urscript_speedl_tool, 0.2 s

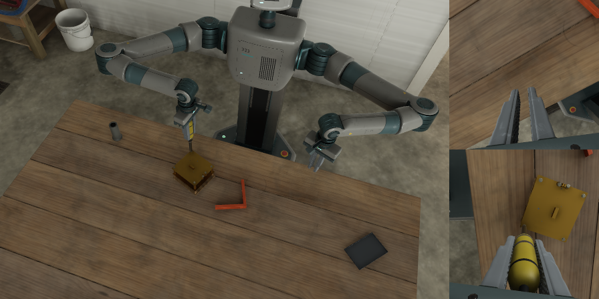R -115 1251 936, -1 100 1, -48 0 -87, 31. L 379 1250 783, 0 100 0, -77 0 64, 14. Base. Camera 1468, 2 82 57, 100 -2 0

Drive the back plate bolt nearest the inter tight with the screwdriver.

speedl(in_tool([0.003, 0.005, 0.015, 0.00, 0.00, 0.00]), a=5) # right
rq_move(255) # right
speedl(in_tool([0.000, 0.000, 0.000, 0.00, 0.00, 0.00]), a=5) # left
rq_move(227) # left
set_base([0.000, 0.000, 0.00])
